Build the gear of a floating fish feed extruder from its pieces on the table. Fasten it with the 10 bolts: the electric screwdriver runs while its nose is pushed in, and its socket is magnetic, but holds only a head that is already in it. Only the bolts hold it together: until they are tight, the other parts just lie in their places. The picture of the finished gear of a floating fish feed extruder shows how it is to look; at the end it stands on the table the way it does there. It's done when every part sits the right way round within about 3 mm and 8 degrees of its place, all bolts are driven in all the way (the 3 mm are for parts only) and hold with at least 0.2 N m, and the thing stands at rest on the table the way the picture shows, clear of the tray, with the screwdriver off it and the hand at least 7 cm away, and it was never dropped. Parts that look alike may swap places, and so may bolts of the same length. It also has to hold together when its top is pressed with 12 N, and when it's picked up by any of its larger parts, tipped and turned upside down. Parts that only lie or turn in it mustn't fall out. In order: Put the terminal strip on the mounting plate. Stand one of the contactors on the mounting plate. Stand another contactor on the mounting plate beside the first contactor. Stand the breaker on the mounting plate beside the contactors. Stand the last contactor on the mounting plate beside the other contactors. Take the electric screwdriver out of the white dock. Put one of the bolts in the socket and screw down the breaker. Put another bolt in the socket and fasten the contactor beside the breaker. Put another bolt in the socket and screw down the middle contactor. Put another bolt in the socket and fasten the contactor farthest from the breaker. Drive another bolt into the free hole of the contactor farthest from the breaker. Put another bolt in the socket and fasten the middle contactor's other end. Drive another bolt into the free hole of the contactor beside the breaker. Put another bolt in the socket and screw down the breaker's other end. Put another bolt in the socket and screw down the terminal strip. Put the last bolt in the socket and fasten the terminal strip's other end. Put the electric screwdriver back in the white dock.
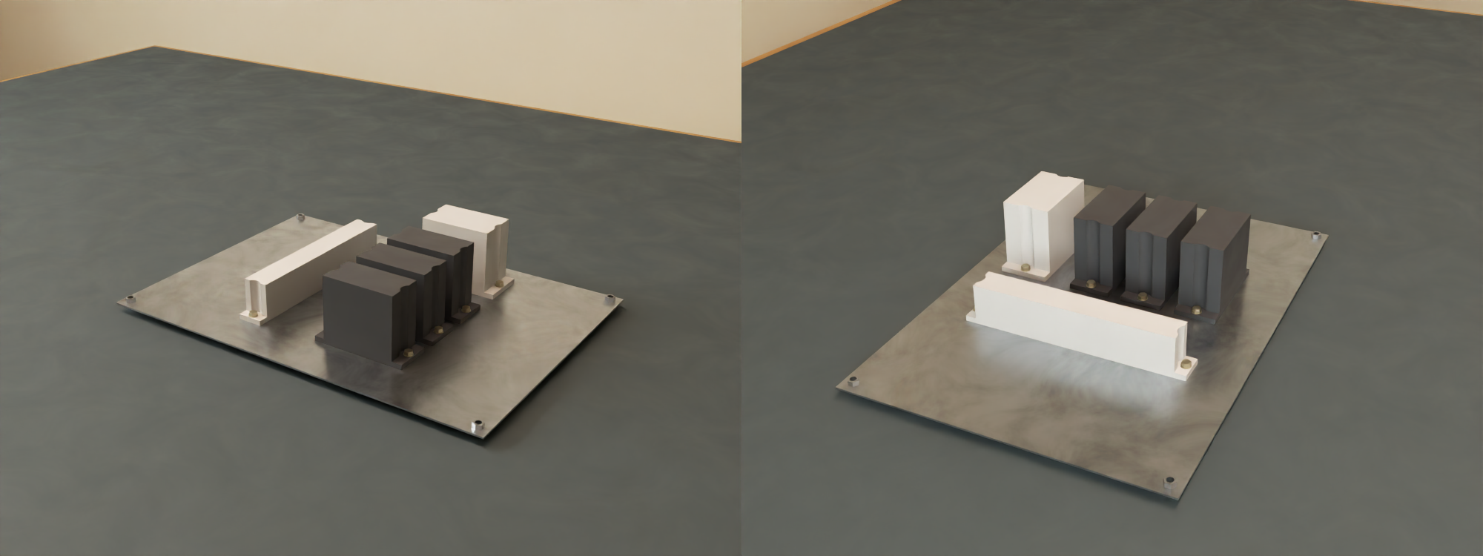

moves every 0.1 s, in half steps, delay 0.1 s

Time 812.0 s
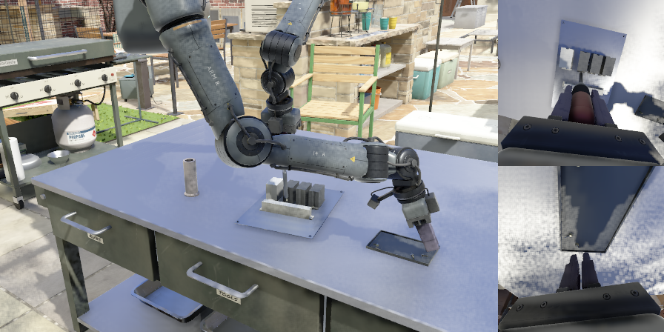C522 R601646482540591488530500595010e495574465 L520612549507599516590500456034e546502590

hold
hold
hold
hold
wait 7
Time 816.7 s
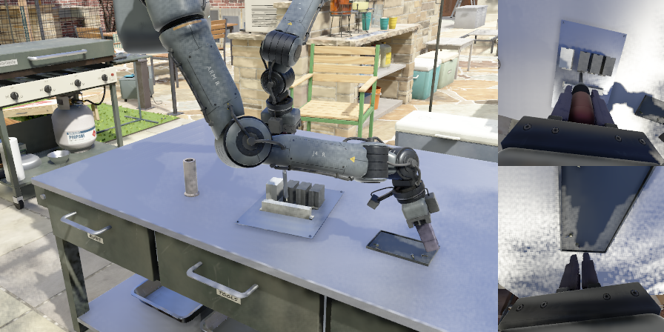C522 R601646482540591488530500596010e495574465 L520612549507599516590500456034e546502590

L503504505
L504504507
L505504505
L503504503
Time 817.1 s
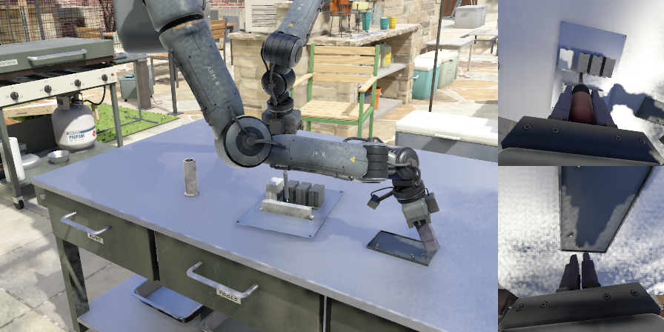C522 R601646482540591488530500596010e495574465 L521613550507599516590500456034e546502591

R500500500 L499502502
L499502502
L499504502
L500502500
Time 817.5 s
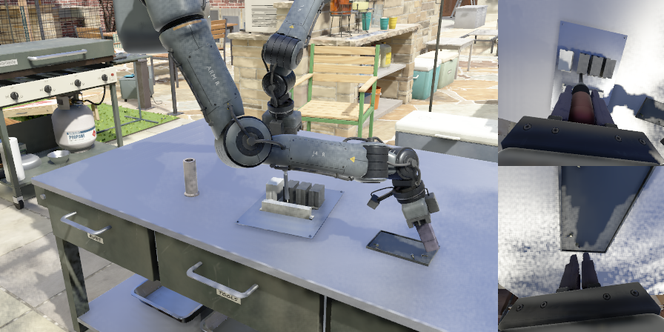C522 R601646482540591488530500596010e495574465 L521614550507599516590500456034e546503591

L501500496
L499500496
L499498498
hold
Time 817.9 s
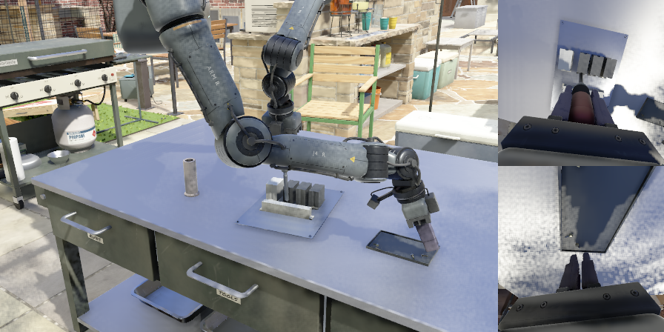C522 R601646482540591488530500596010e495574465 L521615550507598516590500456034e546504590

L501498502
L503498505
L503498505
L499498502
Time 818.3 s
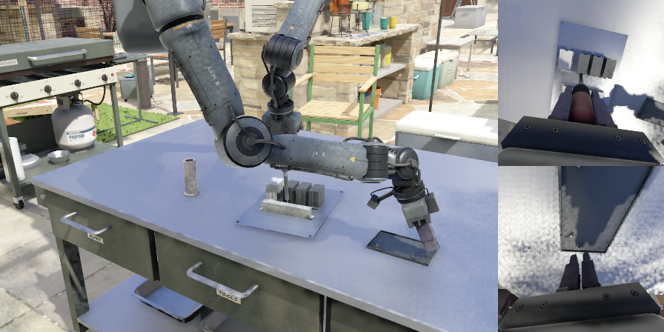C522 R601646482540591488530500596010e495574465 L521614550507599515590500456034e546503591

L497500497e499496489
Re501500496 L496500493
hold
L501500502498500501500
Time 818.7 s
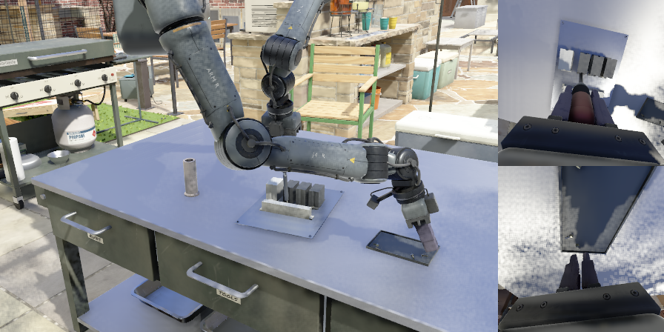C522 R601646482540591488530500595010e495574464 L521614550507598516590500456034e546502589

L503500511493500504500
L506500516490500506500
L508502517490500506500
L505502512
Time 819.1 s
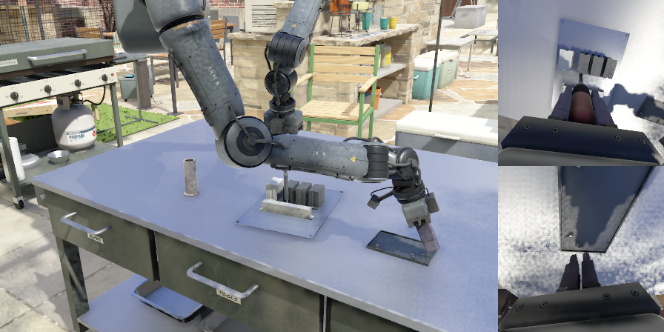C522 R601646482540591488530500596010e495574464 L522614552504600509590501456034e547502599

hold
L499502502500500500500
hold
hold
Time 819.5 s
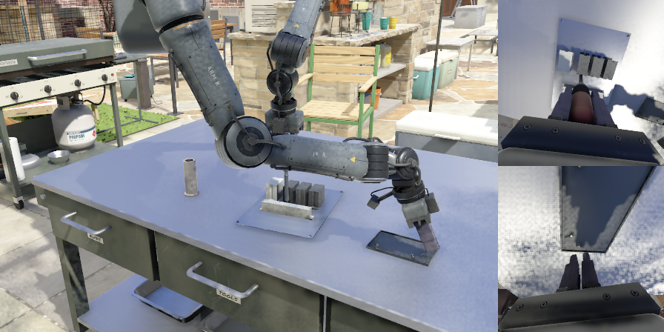C522 R601646482540591488530500596010e495574464 L522615553504600508590500456034e548502600

hold
hold
hold
hold
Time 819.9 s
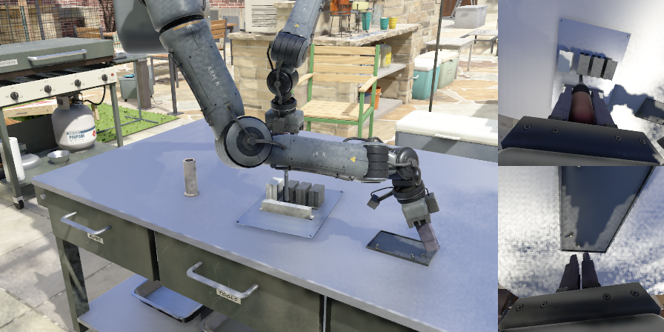C522 R601646482540591488530500596010e495574464 L522615553504600508590500456034e548502600

hold
hold
hold
hold
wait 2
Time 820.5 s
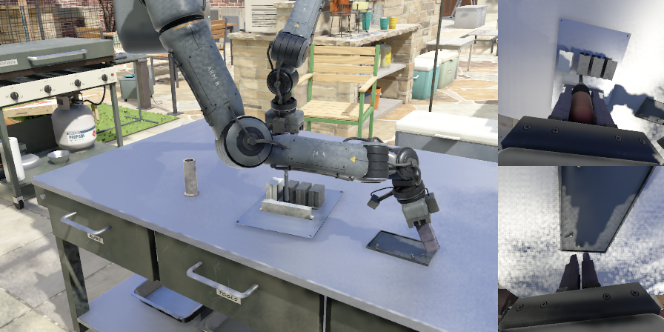C522 R601646482540591488530500596010e495574464 L522615553504600508590500456034e548502600

hold
hold
hold
hold
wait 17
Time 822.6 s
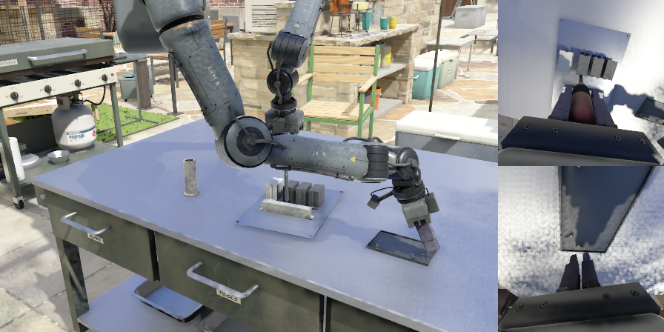C522 R601646482540591488530500596010e495574464 L522615553504600508590500456034e548502600

hold
hold
hold
hold
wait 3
